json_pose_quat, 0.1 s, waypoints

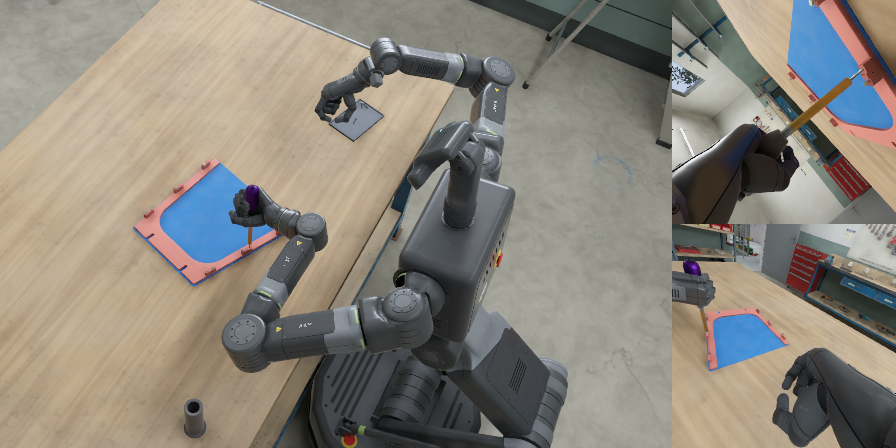R 451 -280 194, -12 33 -94, 94 35 0, 0, tips 18 36 106, 19 58 108, 6 44 74, -10 40 66, -21 39 59. L 547 99 176, 83 54 -9, -53 83 16, 0, tips 36 -62 103, 20 -35 71, 5 -34 71, -9 -30 67, -21 -29 65. Base. Camera 2 1030 1631, 17 -57 -80, -89 -43 12
{"right": {"position": [0.451, -0.280, 0.194], "rotation": [0.145, -0.561, -0.809, -0.101], "gripper": 0.000, "thumb": [0.018, 0.036, 0.106], "index": [0.019, 0.058, 0.108], "middle": [0.006, 0.044, 0.074], "ring": [-0.010, 0.040, 0.066], "little": [-0.021, 0.039, 0.059]}, "left": {"position": [0.547, 0.099, 0.176], "rotation": [0.629, -0.153, 0.723, 0.243], "gripper": 0.000, "thumb": [0.036, -0.062, 0.103], "index": [0.020, -0.035, 0.071], "middle": [0.005, -0.034, 0.071], "ring": [-0.009, -0.030, 0.067], "little": [-0.021, -0.029, 0.065]}, "base": [0.000, 0.000, 0.000]}

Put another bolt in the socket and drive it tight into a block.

{"right": {"position": [0.451, -0.279, 0.193], "rotation": [0.152, -0.559, -0.808, -0.103]}, "left": {"position": [0.548, 0.098, 0.177], "rotation": [0.626, -0.155, 0.727, 0.237], "thumb": [0.034, -0.064, 0.103], "index": [0.021, -0.043, 0.057], "middle": [0.006, -0.043, 0.057], "ring": [-0.010, -0.041, 0.052], "little": [-0.021, -0.040, 0.047]}, "base": [0.001, 0.000, 0.000]}
